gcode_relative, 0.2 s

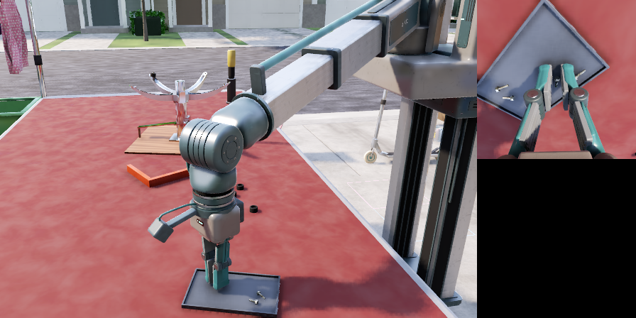R 701 590 24, -2 -1 -100, 44 -90 0, 10. Base. Camera 783 1169 456, -19 -91 -36, -98 20 0

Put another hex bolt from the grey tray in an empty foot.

G91 G1 X0.3 Y0.0 Z-3.1 A0.0 B0.0 C0.0 S9.8
